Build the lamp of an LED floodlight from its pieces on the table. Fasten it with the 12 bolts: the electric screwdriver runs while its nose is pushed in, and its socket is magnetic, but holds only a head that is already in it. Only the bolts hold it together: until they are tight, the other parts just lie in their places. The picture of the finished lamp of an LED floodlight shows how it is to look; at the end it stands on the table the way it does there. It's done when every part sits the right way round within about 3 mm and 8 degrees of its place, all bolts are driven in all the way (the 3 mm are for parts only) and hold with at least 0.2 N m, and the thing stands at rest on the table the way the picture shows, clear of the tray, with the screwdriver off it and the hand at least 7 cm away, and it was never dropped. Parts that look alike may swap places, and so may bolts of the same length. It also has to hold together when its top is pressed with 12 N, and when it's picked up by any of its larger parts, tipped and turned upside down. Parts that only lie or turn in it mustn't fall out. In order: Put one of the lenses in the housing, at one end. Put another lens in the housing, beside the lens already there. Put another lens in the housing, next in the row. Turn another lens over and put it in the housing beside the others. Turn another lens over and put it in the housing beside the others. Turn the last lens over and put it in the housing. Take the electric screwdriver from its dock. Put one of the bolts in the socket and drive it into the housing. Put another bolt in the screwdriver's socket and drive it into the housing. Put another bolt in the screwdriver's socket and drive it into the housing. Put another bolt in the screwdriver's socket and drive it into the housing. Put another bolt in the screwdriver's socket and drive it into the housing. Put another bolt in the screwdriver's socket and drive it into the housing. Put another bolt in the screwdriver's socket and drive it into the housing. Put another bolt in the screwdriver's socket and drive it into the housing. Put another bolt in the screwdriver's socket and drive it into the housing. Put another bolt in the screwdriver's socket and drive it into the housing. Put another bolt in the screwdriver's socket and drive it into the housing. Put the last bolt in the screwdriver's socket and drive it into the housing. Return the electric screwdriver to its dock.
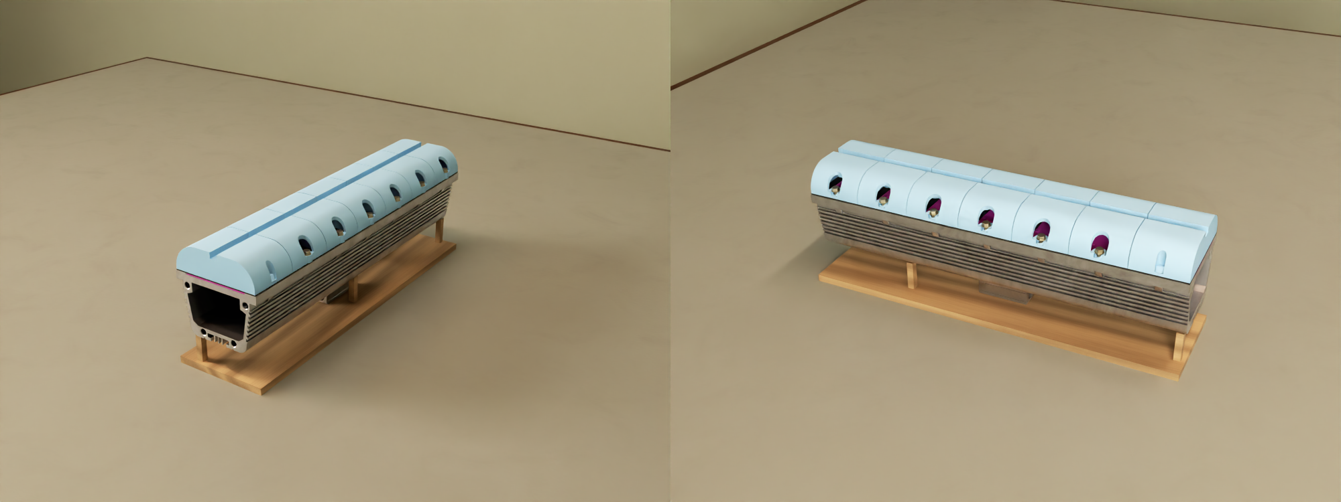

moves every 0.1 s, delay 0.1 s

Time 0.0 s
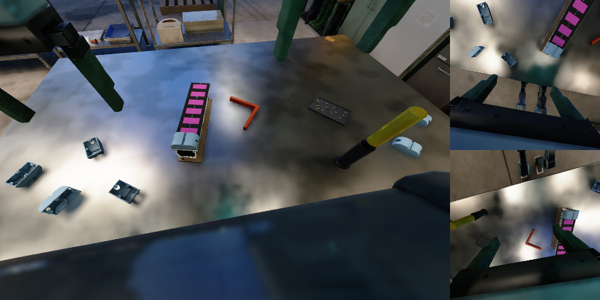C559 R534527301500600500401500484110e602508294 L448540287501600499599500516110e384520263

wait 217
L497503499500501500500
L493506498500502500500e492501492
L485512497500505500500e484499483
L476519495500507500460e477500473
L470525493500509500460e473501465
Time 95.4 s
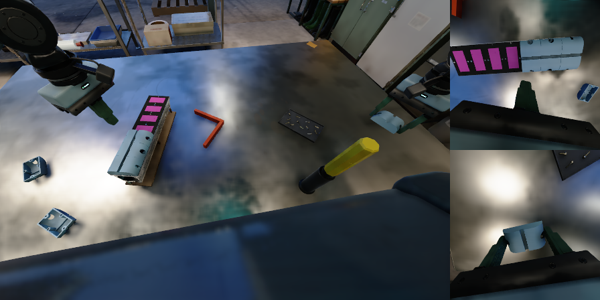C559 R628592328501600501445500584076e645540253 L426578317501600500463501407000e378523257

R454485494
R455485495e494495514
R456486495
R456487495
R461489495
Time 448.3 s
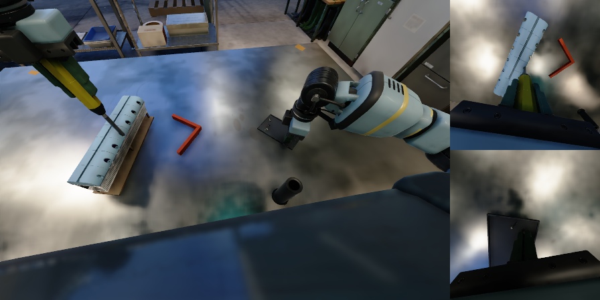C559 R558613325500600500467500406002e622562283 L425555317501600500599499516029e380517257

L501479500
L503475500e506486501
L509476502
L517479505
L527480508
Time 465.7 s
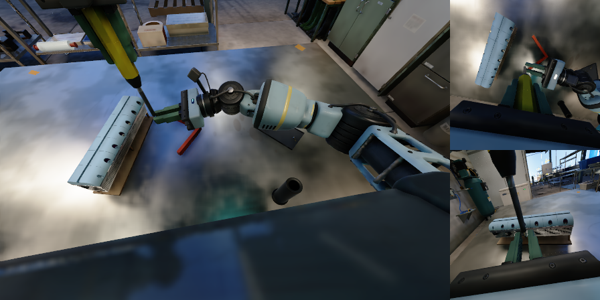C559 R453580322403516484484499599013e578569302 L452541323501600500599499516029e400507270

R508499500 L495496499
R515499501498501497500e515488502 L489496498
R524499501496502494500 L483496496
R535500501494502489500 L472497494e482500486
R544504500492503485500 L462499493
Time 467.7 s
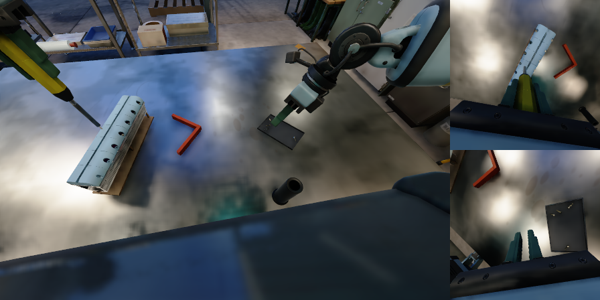C559 R541587322461592495560530574013e625521282 L413545318501600500599499516029e378513253

R540529502499515481500
R536532501500514482500
R532531500501513484500
R525527499501510488500 L500499500
R518521499501506492500e501511502
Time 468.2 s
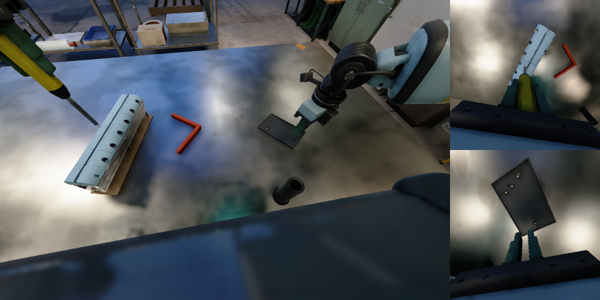C559 R562601323492600500584507554013e627523280 L413544317501600500599499516029e378513253

R510514499500503495500
R504508500e501509501
R500504500
hold
hold
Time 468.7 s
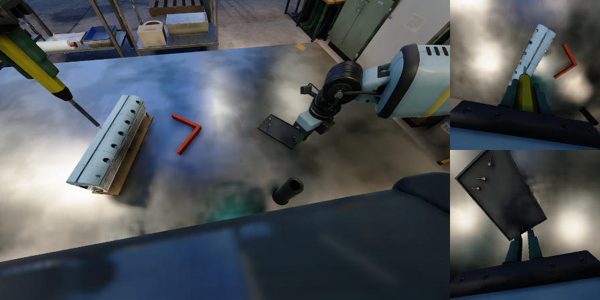C559 R567609322501600500588500548013e627529281 L413545318501600500599499516029e378513253

hold
hold
hold
hold
hold
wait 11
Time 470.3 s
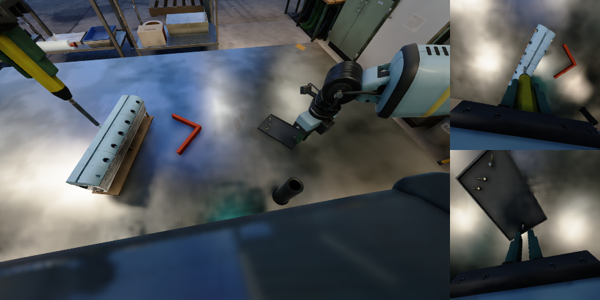C559 R567609323501600500587499548013e627529281 L413545318501600500599499516029e378513253

hold
hold
hold
hold
hold
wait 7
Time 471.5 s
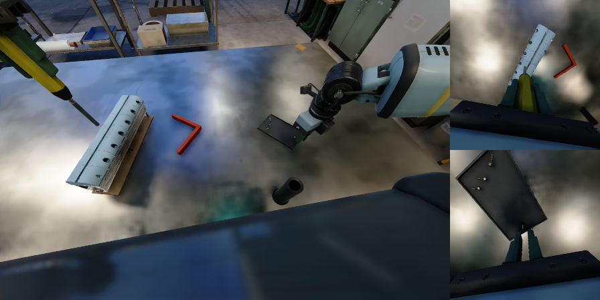C559 R567609323501600500587500548013e627529281 L413545318501600500599499516029e378513253

hold
hold
hold
hold
hold
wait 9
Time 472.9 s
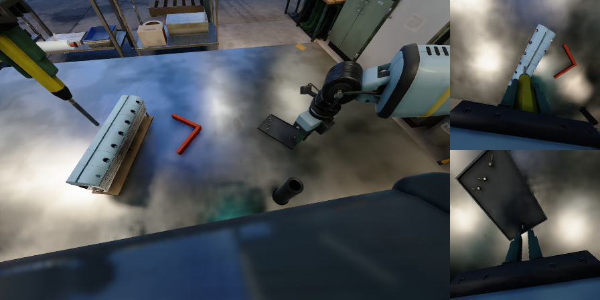C559 R567609323501600500587500548013e627529281 L413545318501600500599499516029e378513253

hold
R500500501500501500500 L499499500
R499501503500504500500 L495500500
R497501505500506500500 L490501500
R496501507500508500500 L488501501
R496501508500509500500 L489503501
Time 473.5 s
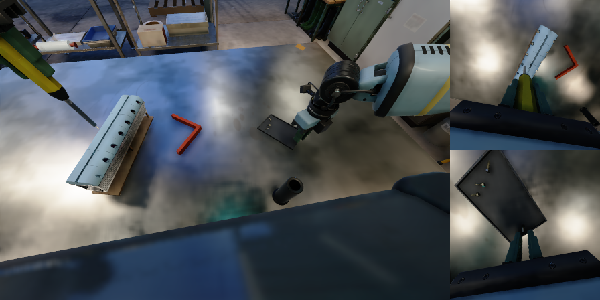C559 R566609324501600500591500543013e626529282 L410545318501600500599499516029e378514252

R496501509500509500500 L493507501
R496502508501508500500 L497509500
R497503506501505500500 L500509499
R499504503500503500500 L501507499
R500504501
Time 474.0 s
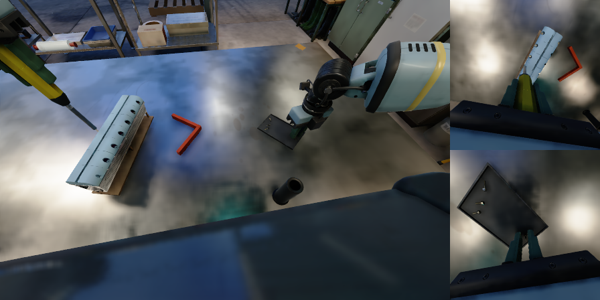C559 R565610328501600501595499530013e623529285 L408550318501600500599499516029e376516251

R501504500 L500501500
R501504500 L500501500
R501503500500500500494 L500501500
hold
R500500500500500500496 L500501500
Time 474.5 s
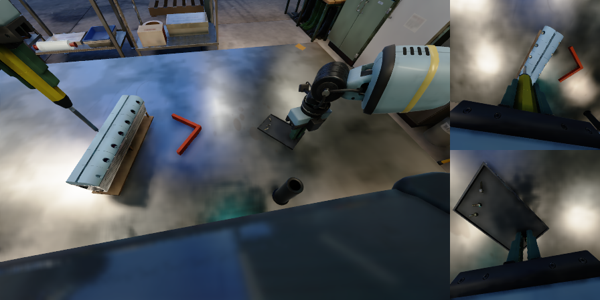C559 R565612328501600500596499529007e623530286 L408551318501600500599499516029e376517251

hold
L500501500
R500500500500500500497
L500500500
hold
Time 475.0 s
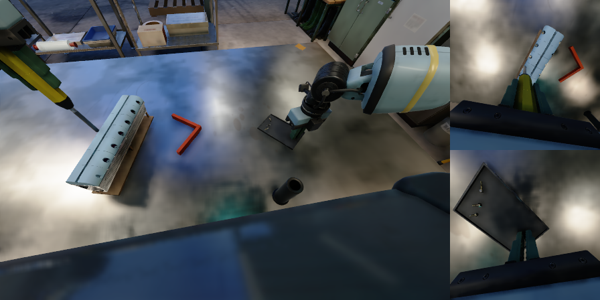C559 R565612328501600500596499529006e623530286 L408552318501600500599499516029e375517251

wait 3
R499500500
R497499502
R494499505
R493500506
R494501504
R497501502500500500514
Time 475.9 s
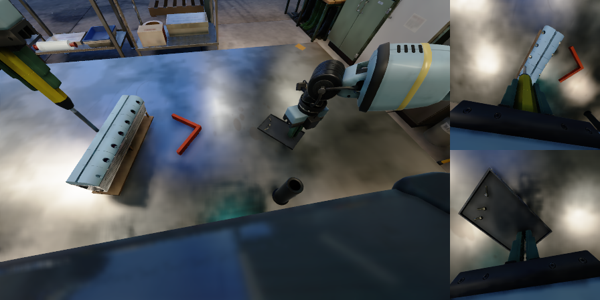C559 R563612330501600500596499529006e621530288 L408552318501600500599499516029e375517251

R499501500500500500507
hold
R500500500
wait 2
R501499500
R501497500
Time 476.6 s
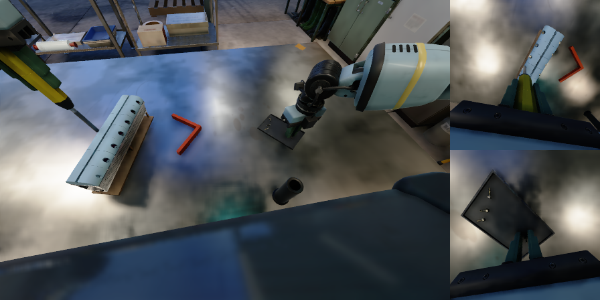C559 R562612331501600500596499529013e620530288 L408552318501600500599499516029e375517251

R501495498
R501494495
R502494492500501500497
R504495489500502500507
R504497489
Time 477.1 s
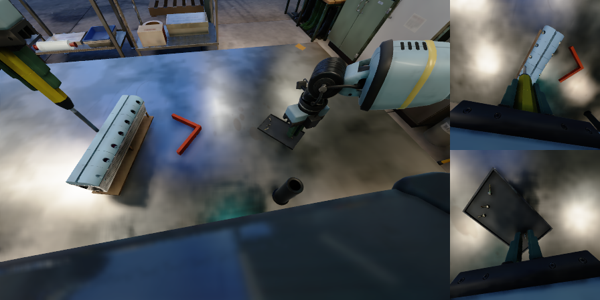C559 R562610329501600500596499529010e622529287 L408552318501600500599499516029e375517251

R503498491
R502498494
hold
hold
hold
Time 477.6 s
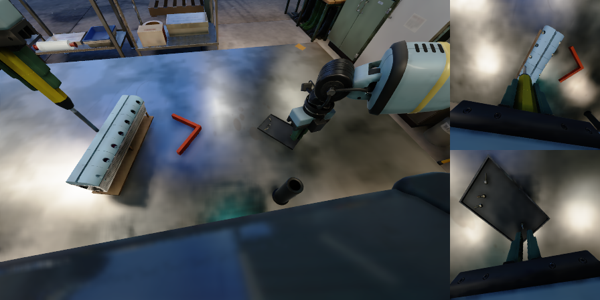C559 R564608325501600500596499527010e624529284 L408552318501600500599499516029e375517251

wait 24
R500501500500501500500
R499502502500508500500e498497502 L500500499
R497504503500514500500 L501502499
R497505504500514500500 L500504500
R498506503500511500500 L500505501
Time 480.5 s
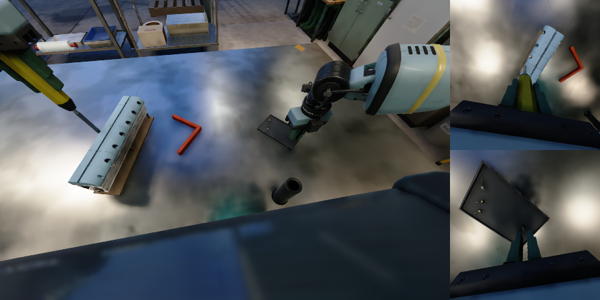C559 R563611326501600500599499516010e623530285 L408554318501600500599499516029e375518251

R499504502 L500503500
R500505500 L500505500
R501505500 L500505500
R500504500
R500502500500501500500 L500504500
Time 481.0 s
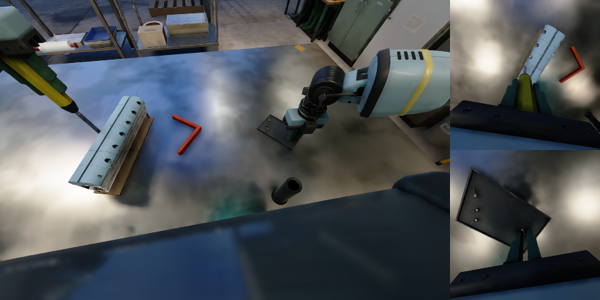C559 R563614327501600500600499507010e622531287 L408555319501600500599499516029e375519251

R500502500500501500496
L500504500
R500502500500500500496
R501502500500500500497 L500504500
hold
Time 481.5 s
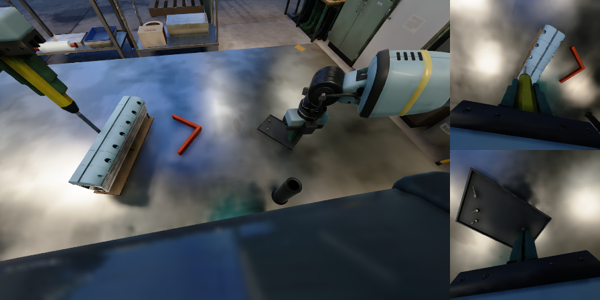C559 R563614327500600500600500506003e622532287 L408555318501600500599499516029e375519251

hold
hold
hold
L500504500
hold
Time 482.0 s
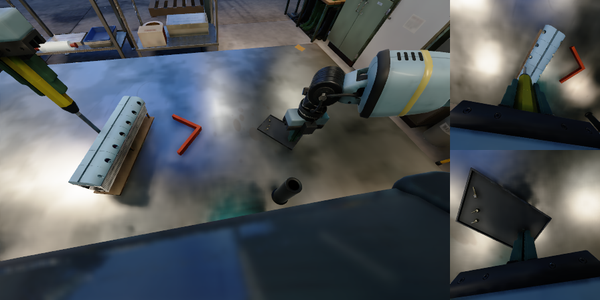C559 R563614327500600500600500506002e622532286 L408555318501600500599499516029e375519251

hold
hold
L500504500
hold
hold
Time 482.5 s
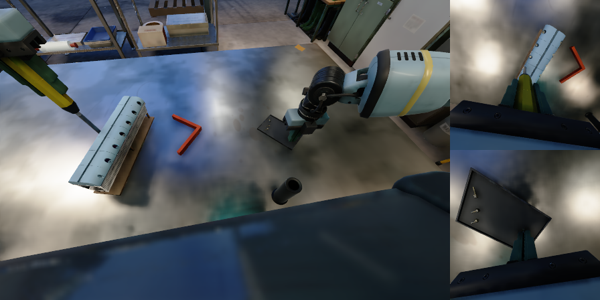C559 R563614327500600500600500506002e622532286 L408555318501600500599499516029e375519251

L500504501
hold
hold
hold
hold
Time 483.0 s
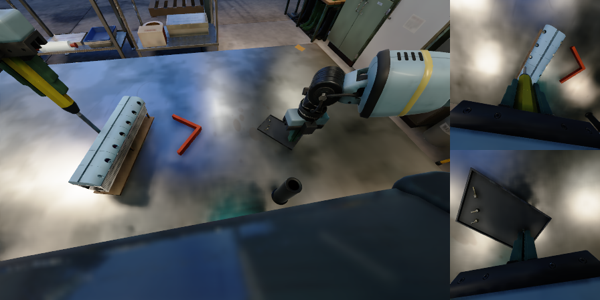C559 R563614327500600500600500506002e622532286 L408556319501600500599499516029e375519251

hold
hold
L500504500
hold
hold
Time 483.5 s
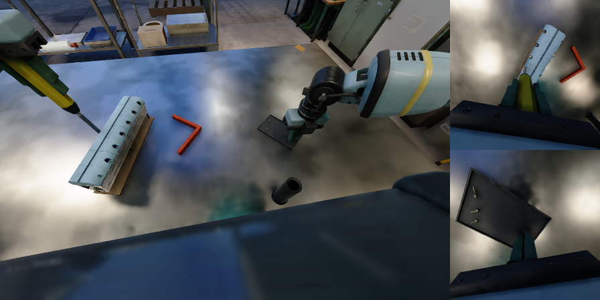C559 R563614327500600500600500506002e622532286 L408556319501600500599499516029e375519251

hold
hold
hold
hold
hold
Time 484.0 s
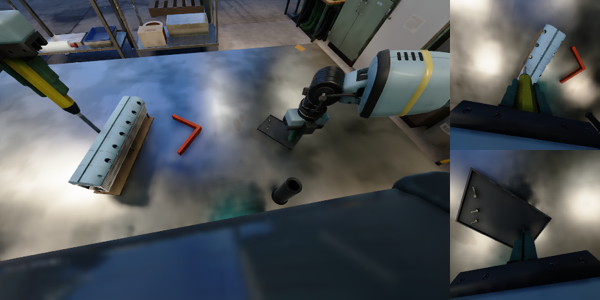C559 R563614327500600500600500506002e622532286 L408556318501600500599499516029e375519251

hold
hold
hold
hold
L500504501
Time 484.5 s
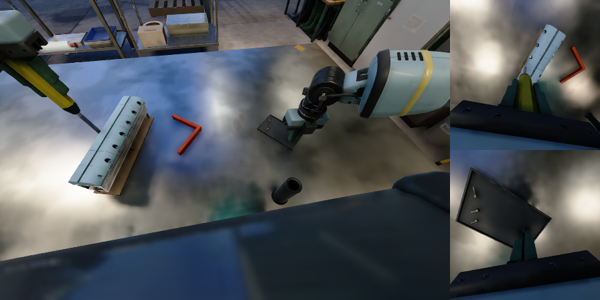C559 R563614327500600500600500506002e622532287 L408556318501600500599499516029e375519251

hold
hold
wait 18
R500500500 L500502500
R500497501 L500499500
R497492501500498501500 L500494500
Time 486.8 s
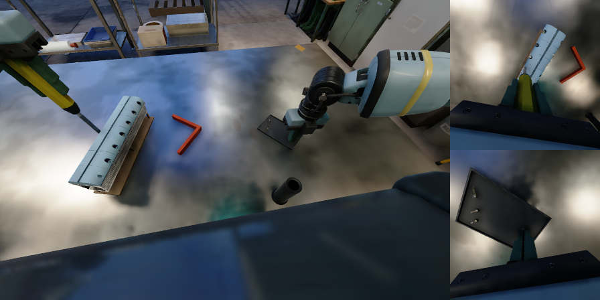C559 R563613327500600500600500506002e622532286 L408556318501600500599499516029e375519251

R492486499500496503500 L501488499
R483483497500492507500 L502479499
R471483497500487511500e497495502 L505475500
R460486497500483515500 L511475503
R452489499501479518500 L521479505
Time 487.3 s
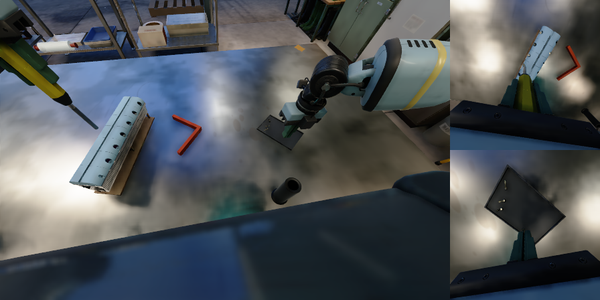C559 R553606326488599500597512522002e622531287 L409548319501600500599499516029e376517252

R448491499502478520500 L531484506
R446489498504478521500 L539484507
R445489497506478522500e488510511 L544485506
R445488498507479522500 L546486505e526486517
R445486498509480522500 L546487504
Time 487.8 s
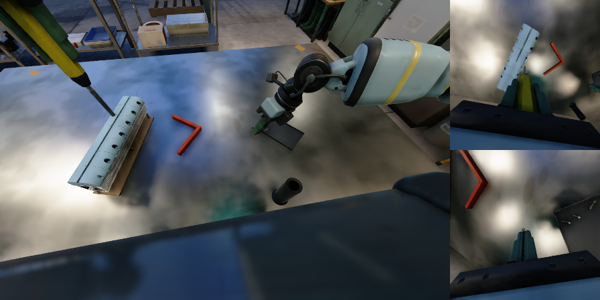C559 R524599325453588494569541560002e616533292 L429538321501600499599499516029e386509261

R445484497511481523500 L547486507
R447488495512482523500 L542494508
R447487497513483523500 L531497507
R446486497515484523500 L519501504e514497506
R446484499516486523500 L509503502
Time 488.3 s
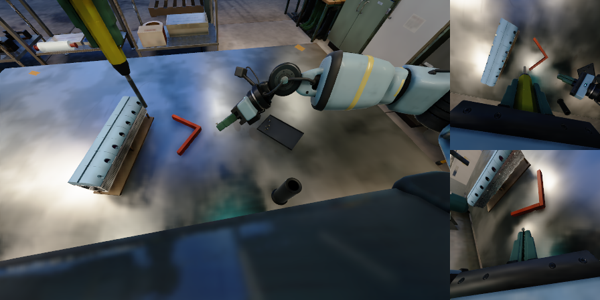C559 R494592323424564489524544587002e606545298 L450534325501600499599499516029e401505270

R448483499516488524500 L503502500
R450482498517489524500
R452484498518491523500
R452486499517493522500
R456489499514495518500
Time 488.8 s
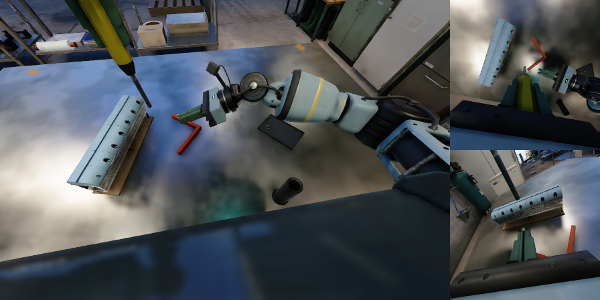C559 R467582323406531486490516598002e591564301 L452535325501600500599499516029e403504270

R465493499511497513500
R476497499507498508500
R487500499503499504500
R495500499
R499500499
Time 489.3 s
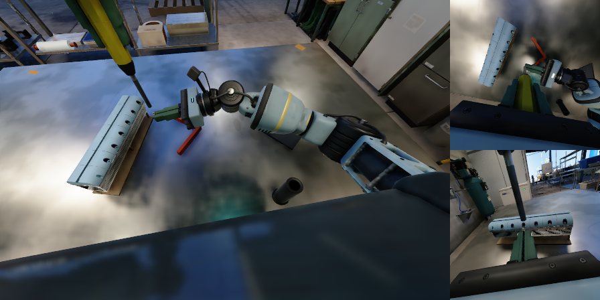C559 R452579323403517485484499599002e576576299 L452535325501600500599499516029e403504270

hold
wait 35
L500500499
L500503497
L500505495
L500506496
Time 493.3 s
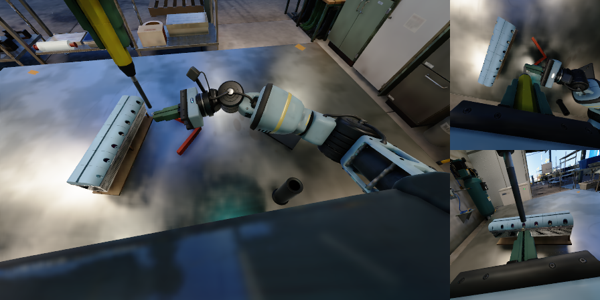C559 R452579322403517485484499599002e576576299 L452536324501600500599499516029e402504270

L501507498
L501507499
L500506500
L500505500
L501505501
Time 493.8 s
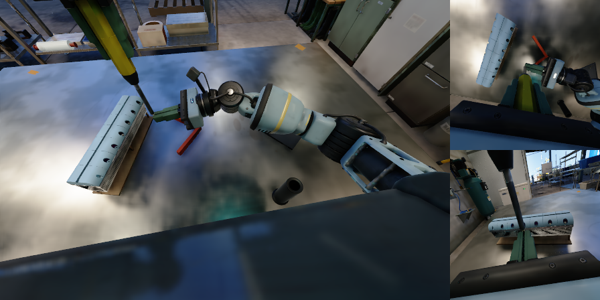C559 R452580322403517485484500599002e576576299 L452539323501600499599499516029e400506270

L501506501
L501506501
L500506500
hold
L500504500
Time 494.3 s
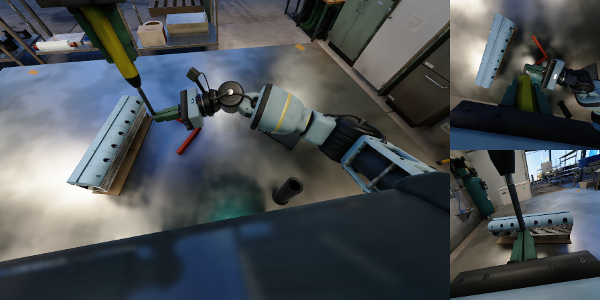C559 R452580322403518485484500599002e576576299 L452541323501600500599499516029e400507270

hold
hold
L500501500
L500499500
L500498500
